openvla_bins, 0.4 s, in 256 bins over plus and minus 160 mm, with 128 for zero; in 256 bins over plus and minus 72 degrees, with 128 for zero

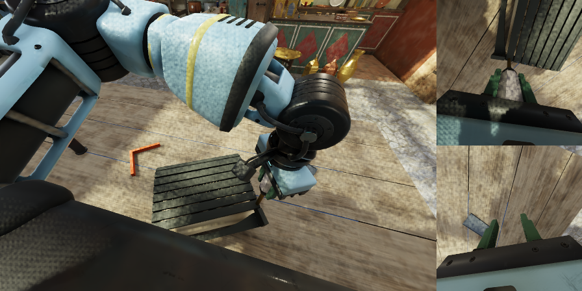R 507 95 293, 0 65 76, 22 74 -63, 46. L 113 93 336, 1 64 77, -22 -75 63, 34. Base. Head 15 50. Camera 542, 0 -64 -77

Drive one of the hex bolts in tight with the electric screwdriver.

128 128 128 128 128 128 107 128 127 128 128 128 128 1 128 128 128 128 128
